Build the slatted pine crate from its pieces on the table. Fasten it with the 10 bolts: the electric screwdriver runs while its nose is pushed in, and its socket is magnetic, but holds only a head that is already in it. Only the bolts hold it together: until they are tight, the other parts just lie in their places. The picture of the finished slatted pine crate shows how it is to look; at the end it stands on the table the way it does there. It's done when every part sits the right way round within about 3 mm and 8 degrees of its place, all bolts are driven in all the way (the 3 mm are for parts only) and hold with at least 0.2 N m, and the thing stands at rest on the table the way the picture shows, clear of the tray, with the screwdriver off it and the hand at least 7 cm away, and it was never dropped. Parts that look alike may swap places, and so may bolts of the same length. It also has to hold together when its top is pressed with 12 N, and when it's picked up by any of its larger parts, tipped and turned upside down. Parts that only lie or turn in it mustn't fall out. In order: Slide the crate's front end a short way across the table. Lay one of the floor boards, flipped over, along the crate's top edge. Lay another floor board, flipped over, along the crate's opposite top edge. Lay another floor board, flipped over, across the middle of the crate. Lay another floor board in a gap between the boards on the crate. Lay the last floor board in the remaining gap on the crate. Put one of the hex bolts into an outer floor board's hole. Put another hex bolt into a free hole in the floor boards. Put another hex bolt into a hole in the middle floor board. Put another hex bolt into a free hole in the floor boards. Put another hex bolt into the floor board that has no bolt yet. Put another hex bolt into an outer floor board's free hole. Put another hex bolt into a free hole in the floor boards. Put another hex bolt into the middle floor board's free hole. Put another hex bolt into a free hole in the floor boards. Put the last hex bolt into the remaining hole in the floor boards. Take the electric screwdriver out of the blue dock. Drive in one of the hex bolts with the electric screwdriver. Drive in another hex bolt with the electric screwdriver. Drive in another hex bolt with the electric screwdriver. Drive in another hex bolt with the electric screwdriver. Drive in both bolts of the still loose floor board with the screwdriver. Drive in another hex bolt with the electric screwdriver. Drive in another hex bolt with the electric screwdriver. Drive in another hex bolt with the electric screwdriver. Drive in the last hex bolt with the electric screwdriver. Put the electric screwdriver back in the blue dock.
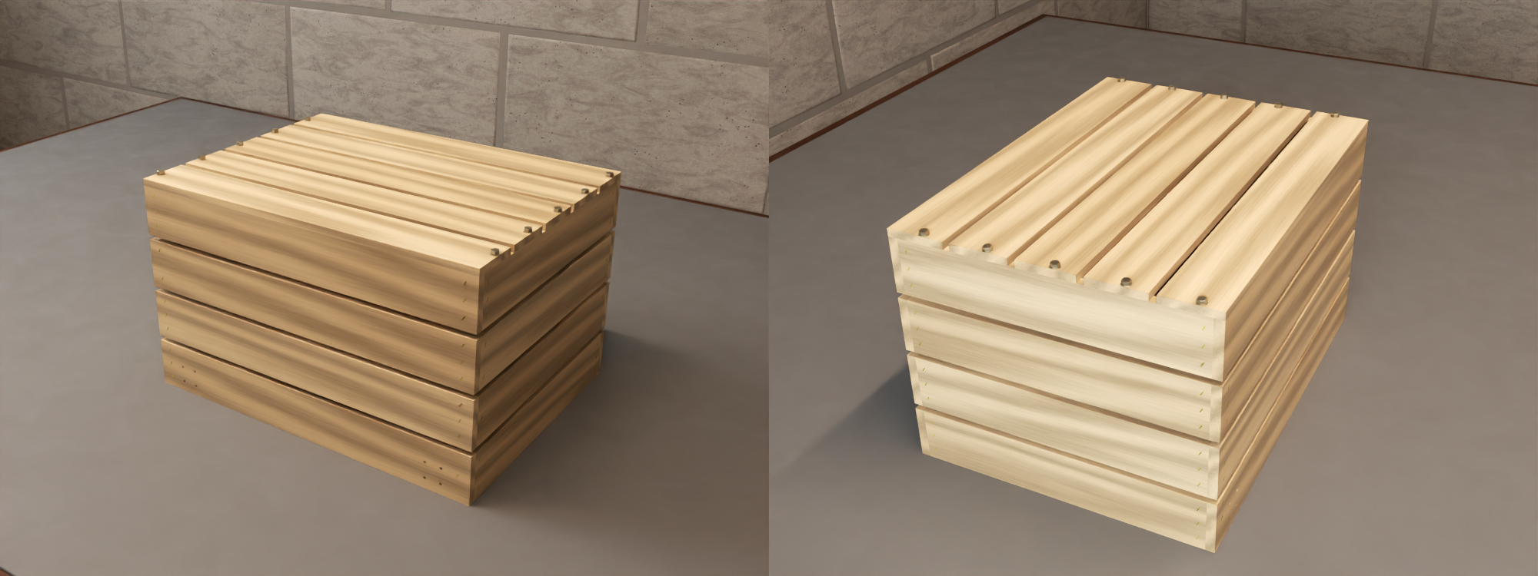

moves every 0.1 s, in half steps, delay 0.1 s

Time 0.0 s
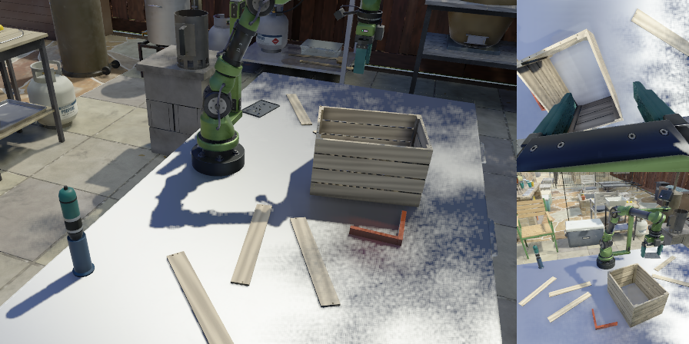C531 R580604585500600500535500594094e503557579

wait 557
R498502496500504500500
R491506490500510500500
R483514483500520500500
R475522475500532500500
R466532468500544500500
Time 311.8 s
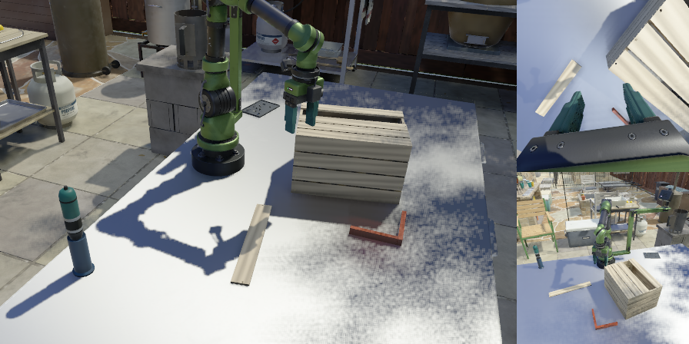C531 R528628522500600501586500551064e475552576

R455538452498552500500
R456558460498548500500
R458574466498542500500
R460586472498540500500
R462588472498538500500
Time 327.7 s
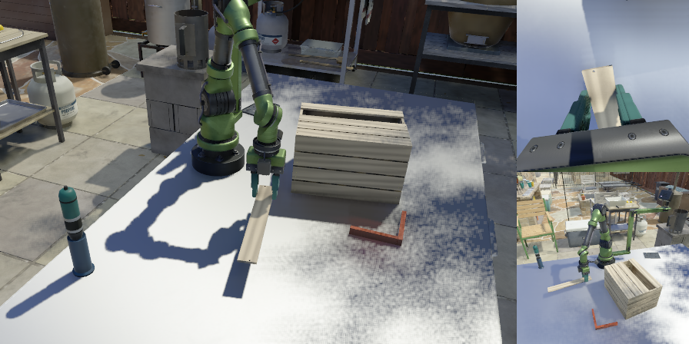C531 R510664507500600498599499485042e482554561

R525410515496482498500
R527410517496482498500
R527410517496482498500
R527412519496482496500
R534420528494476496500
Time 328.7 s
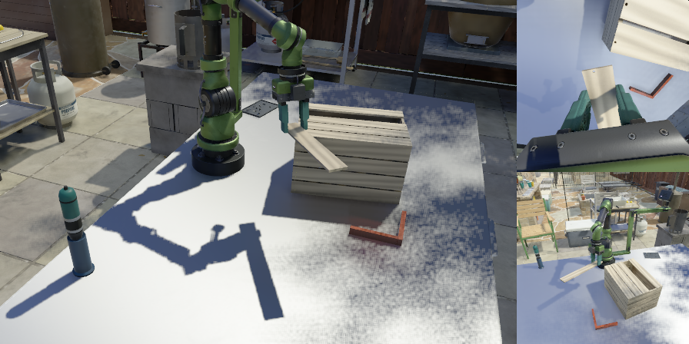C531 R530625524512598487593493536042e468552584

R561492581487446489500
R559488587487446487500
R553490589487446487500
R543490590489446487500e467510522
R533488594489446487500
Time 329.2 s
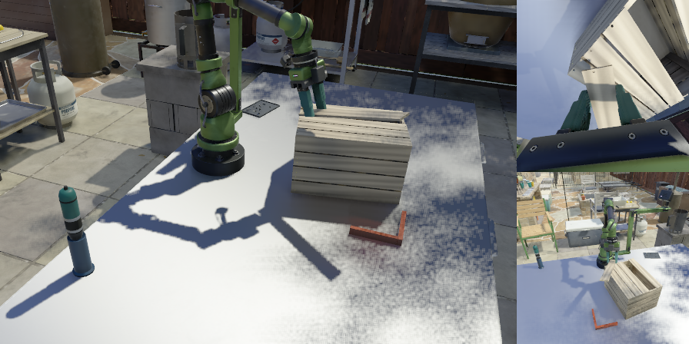C531 R545623547530594486562491578042e459554590

R525488597489446485500
R519490587491452486500
R512492573493458488500
R509492554495470490500
R506494536498482494500
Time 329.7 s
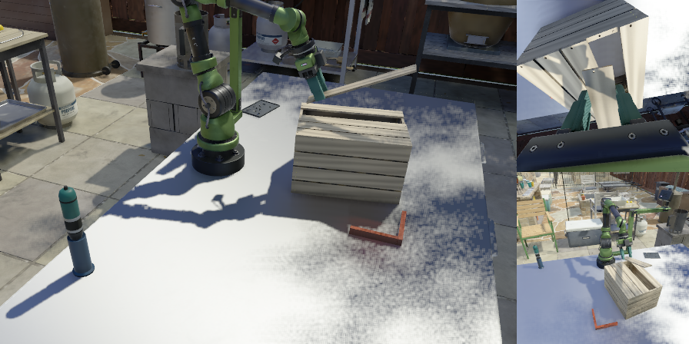C531 R550620570546589496521494598042e449557591

R503498518498492498500
hold
hold
R500498498502500498500
hold
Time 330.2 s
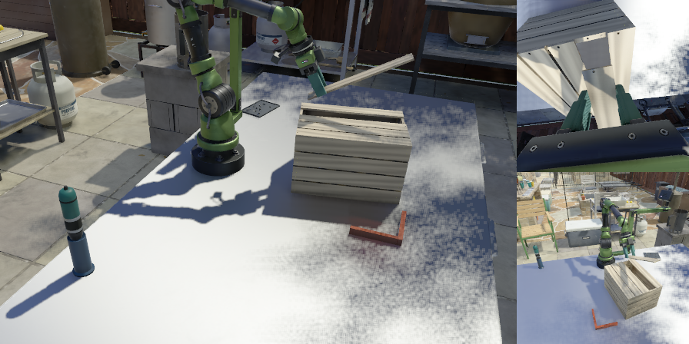C531 R551619573548588498515494599042e448557591

R500500500500500500500
hold
hold
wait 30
R500502500500500502500
R498504502500500508500
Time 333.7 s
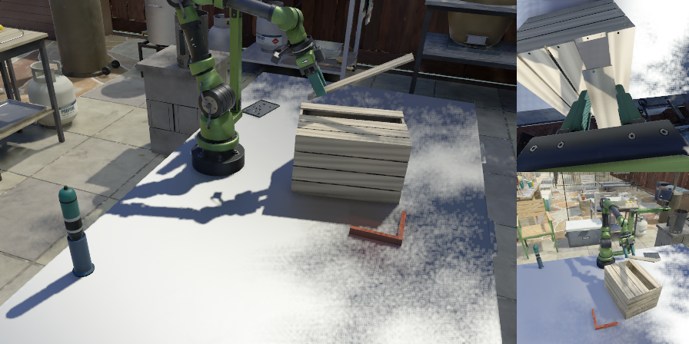C531 R551619573547588498515495599042e449557591

R496510502501500518500
R494516500501500526500
R492522500502500536500
R488526501504500542500
R486528501504500542500
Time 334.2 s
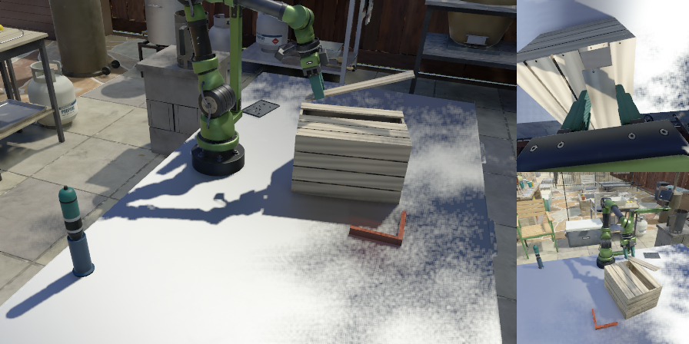C531 R549624573521598499516497599042e461553586

R490532501502500534500
R494532500501500524500
R496528500501500514500
R498522500500498506500
R498518500500500502500
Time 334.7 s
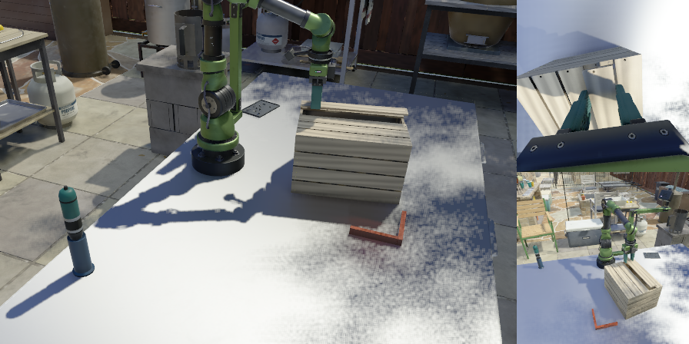C531 R547631573501600500516500599042e473552580

R500510500
hold
hold
R500500500
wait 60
R500504502
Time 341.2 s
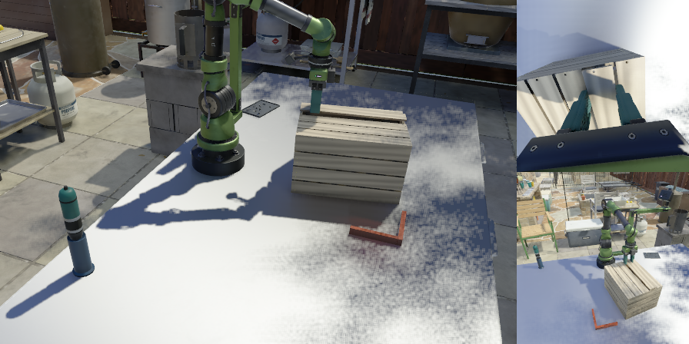C531 R547633573500600500517500599042e473552580

R500506504500498502500
R500508504
R500506502
hold
hold
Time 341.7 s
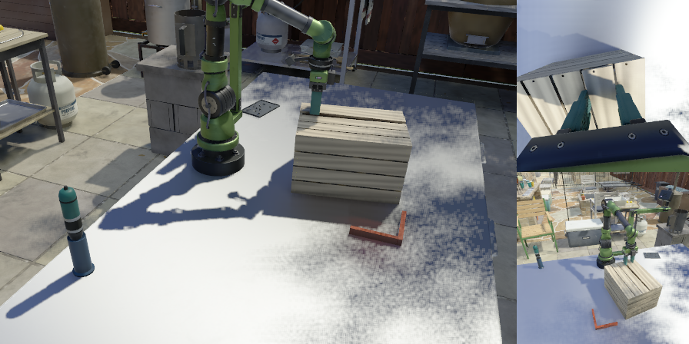C531 R547635574499600500516500599042e474552579

hold
hold
hold
hold
hold
hold
hold
R500500498
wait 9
R500502500
R500504500
R500506500
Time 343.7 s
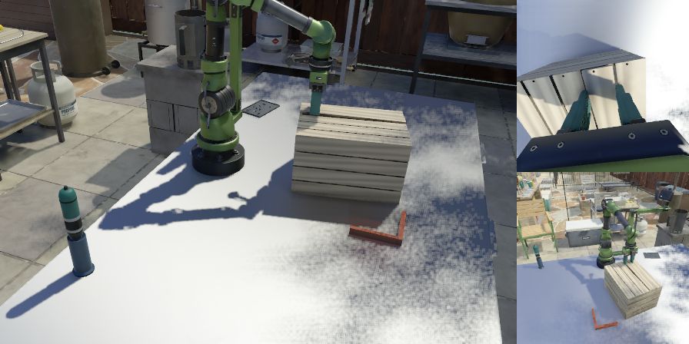C531 R547635574499600500516500599042e474552579

R500506500
R502506500
R502504500500500502500
hold
hold
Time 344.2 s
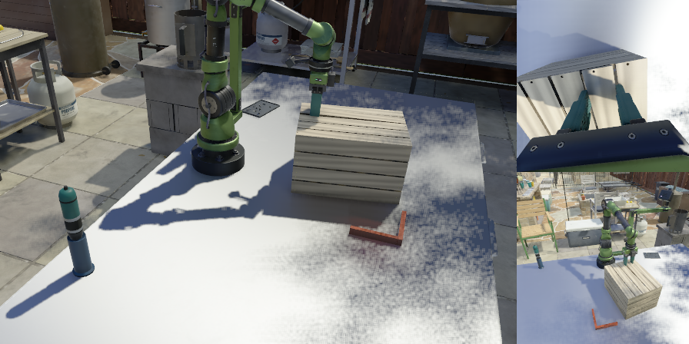C531 R547636574499600500516500599042e475552579

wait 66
R500504500500500500514
hold
hold
hold
hold
R500500498
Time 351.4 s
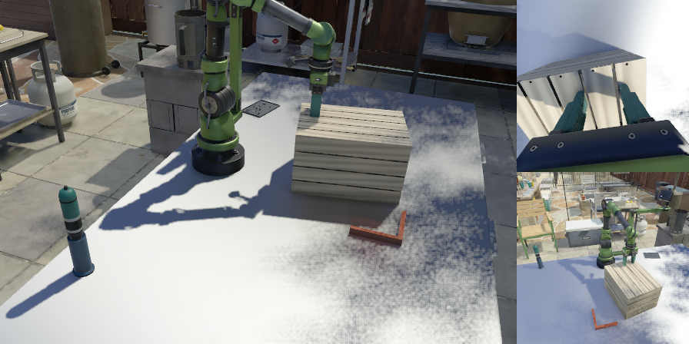C531 R547636574500600500516500599055e475552579

R500496500500500502500
R500488500
R498482500
R498476500
R500472502
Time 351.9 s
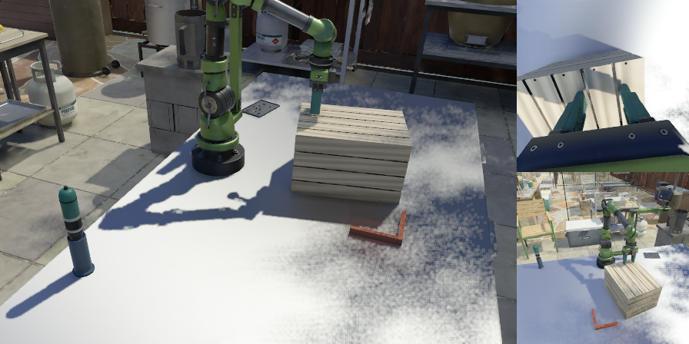C531 R547632574499600500516500599056e474552579

R502476504
R507484510500502500500
R512488529500504500500
R517490549500506500500
R522492569500508500500
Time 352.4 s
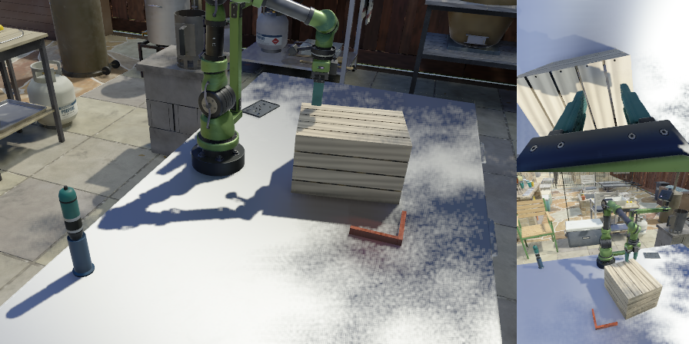C531 R549628580499600500519500598056e474552579

R525496583500510500500
R521500593500512498500
R516504599500512498500
R512514600500512500500
R506524600500512500493
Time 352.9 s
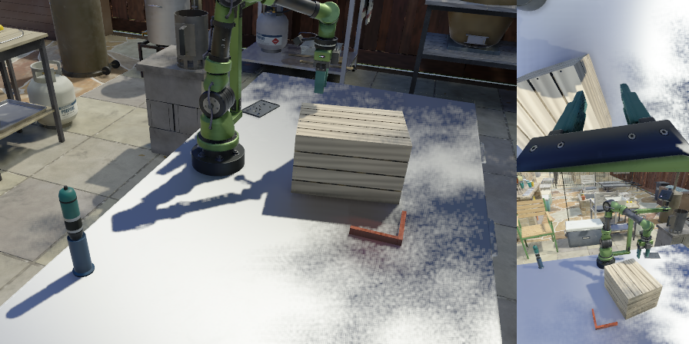C531 R554629608499600499530501595056e484552577

R499532596500512498500
R491534595502510498485
R485534593502510498500
R479532591502510500477
R473534590502510500500
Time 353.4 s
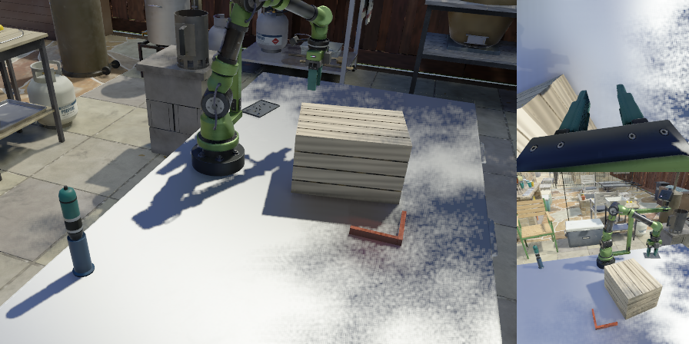C531 R550638631499600499538501592032e497555580

R469536590500510500493
R465538588500510498500
R461538588502510498492
R453536587502510500500
R445534585502510500497e527522545
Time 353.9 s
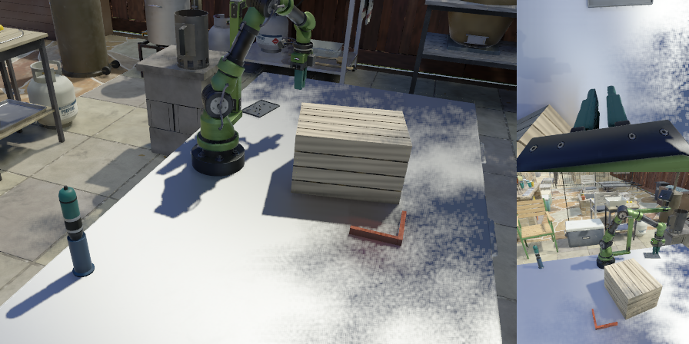C531 R538649657500600499548501588014e507561591

R442532581502510500500
R442534577502510500500
R438536574500508500500
R434536570500508500500
R437530564502508500500e511528547
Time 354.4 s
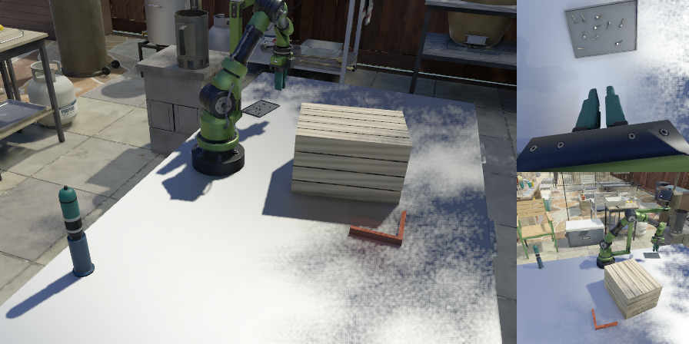C531 R522657675500600499554501584014e510567606

R447524551502508500500e520530535
R460516536e519526523
R473510522502502500500e517520513
R488506509
R498502502
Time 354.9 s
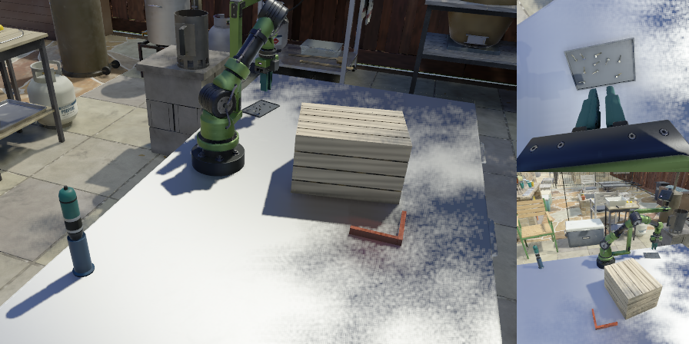C531 R512661684500600500558500582014e514573612

R500500500500500500500
hold
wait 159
R500506506500506500500
R501514512500514500500e511516513
R503526524500524500500e523534523
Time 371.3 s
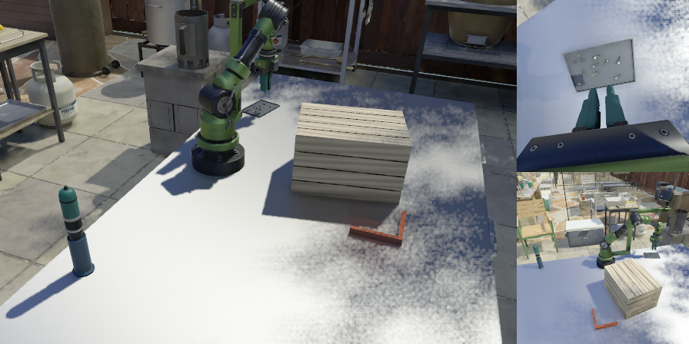C531 R512663685500600500562500579014e515575613

R506536536500534500500e528548533
R502544542500538500500e526556539
R498546540500536500500e524558537
R500542530500528500500e522552527
R501536518500518500500e519542517
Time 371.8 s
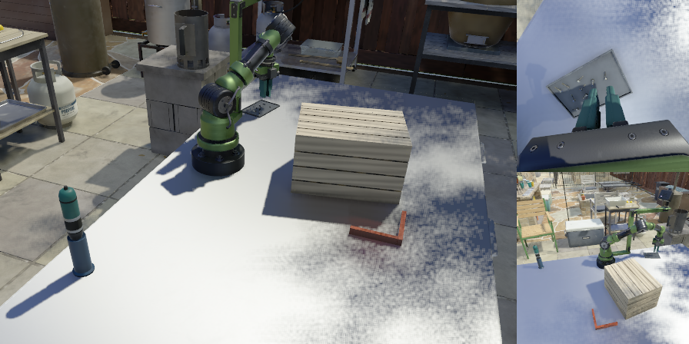C531 R513674694500600499583501556014e521589622

R502528508
R500518502502502500500e512518501
R500508500
hold
hold
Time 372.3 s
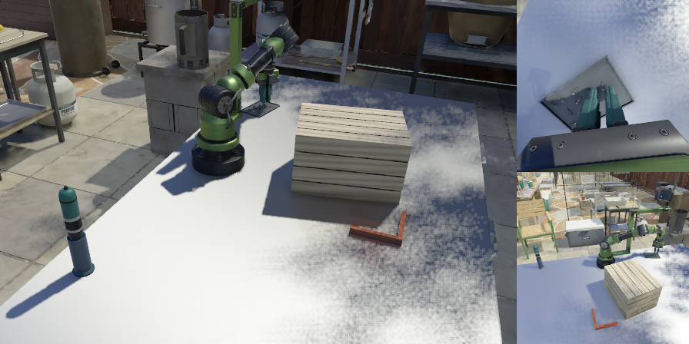C531 R513678695500600500585500553014e524593623

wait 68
R500504500
R500510500
R502516500500498500500
R502520500e508518504
R502518500e512522501
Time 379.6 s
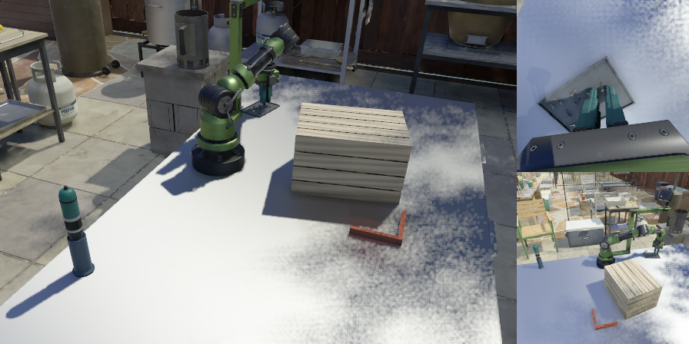C531 R513681695500600500584500554014e525595624

R502510500
R502506500e506510500
hold
hold
R500502500500500500486
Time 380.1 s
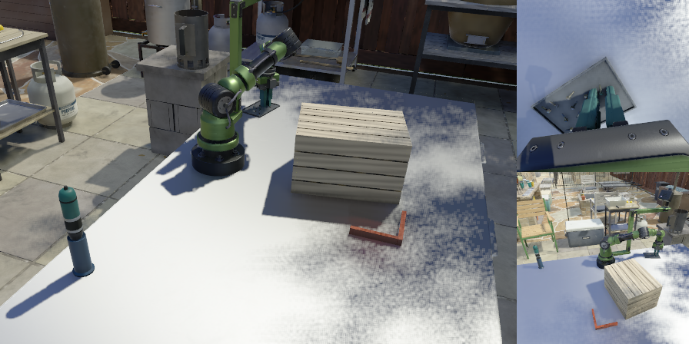C531 R513683695500600500584500554014e526598624

hold
hold
hold
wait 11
R498498500
R498496500
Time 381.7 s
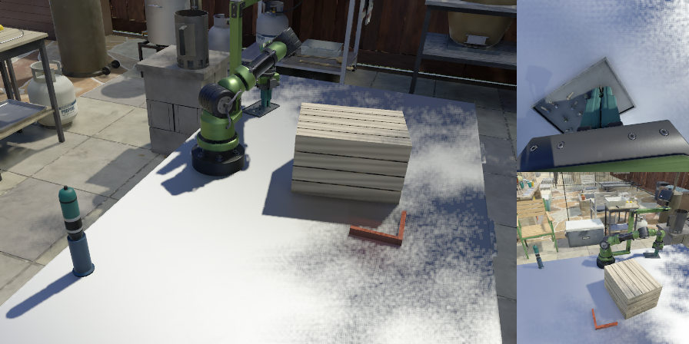C531 R513683695500600500584500554006e526598624

R500492500
R500486498
R500480498
R498476498
R502478498
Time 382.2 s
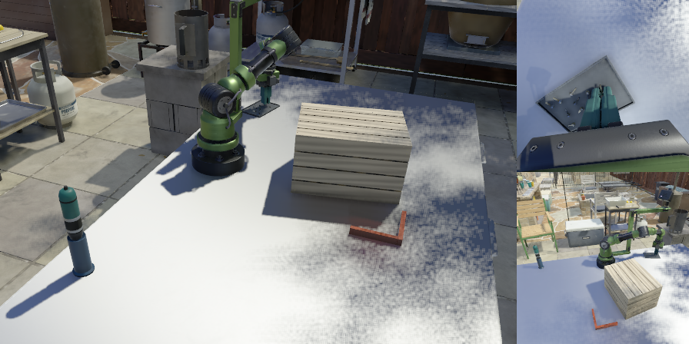C531 R513678695500600500584500554006e526595623

R508482498500498500500
R522480491500496500500
R539474484500494500500
R561468477500490500500e516488467
R576464470498488500500
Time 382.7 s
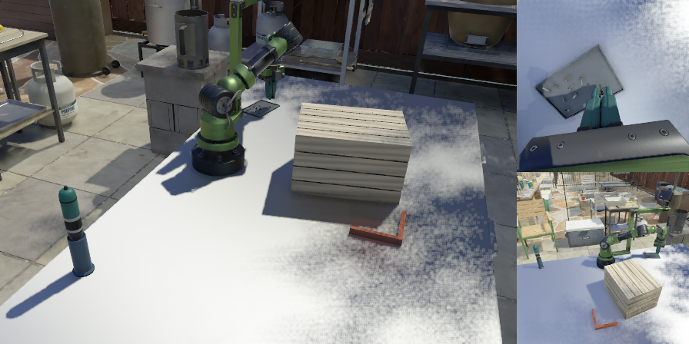C531 R524671691500600500581500559006e527592617

R582464461498488500500
R582468457500486500500e520488455
R582468453500486498500
R581470447500486498500
R577468446500486500500
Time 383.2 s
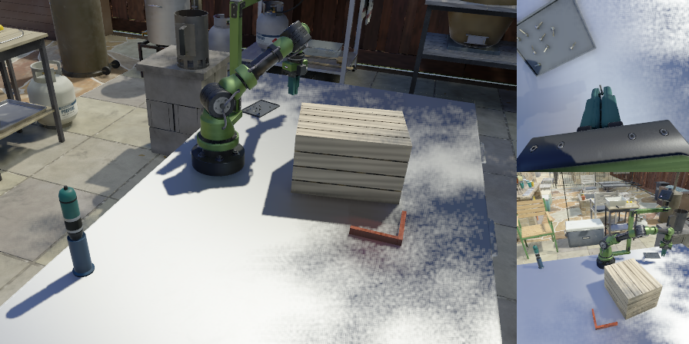C531 R544663680500600500573500568006e532587605

R575468446498486500500e514492457
R571468442498486500500
R571470438500486500500
R568472434500486500500
R566474432500486500500
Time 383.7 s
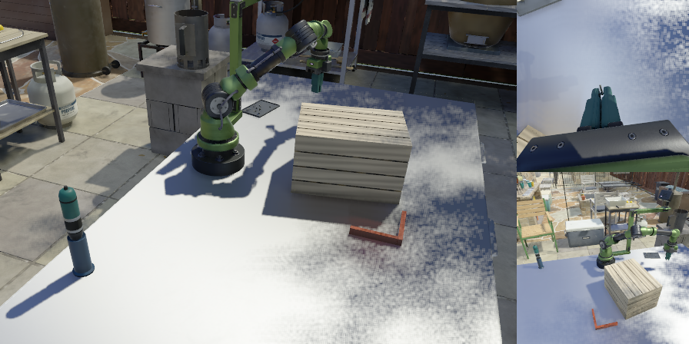C531 R566654663500600500563500578006e535585593

R566472430500486500500e506494458
R566468428498486500500
R562468422498486500500
R558468419500486500500
R553468415500486500500
